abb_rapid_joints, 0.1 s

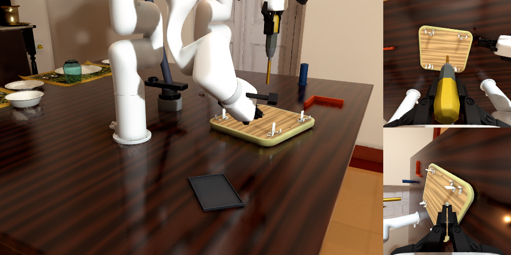R joints -19 -1 12 150 76 56 -70, 438 -221 116, 22 78 -58, 14 -61 -78, 2. L joints 30 10 19 85 -4 86 39, 419 -48 351, 0 0 -100, -17 -98 0, 31. Camera 766 -1201 454, -45 82 -35, 88 48 0
T_ROB_R: MoveAbsJ [-19.4,-0.7,11.6,149.6,76.0,56.5,-70.0], vmax, fine, tool0;
T_ROB_R: g_MoveTo 1.9;
T_ROB_L: MoveAbsJ [30.3,9.8,18.6,85.3,-3.6,85.7,38.8], vmax, fine, tool0;
T_ROB_L: g_MoveTo 31.4;

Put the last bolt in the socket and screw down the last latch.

T_ROB_R: MoveAbsJ [-18.4,0.6,12.3,150.5,82.0,59.3,-90.6], vmax, fine, tool0;
T_ROB_R: g_MoveTo 0.3;
T_ROB_L: MoveAbsJ [31.7,12.8,18.4,81.1,-4.4,87.1,46.8], vmax, fine, tool0;
T_ROB_L: g_MoveTo 0.0;
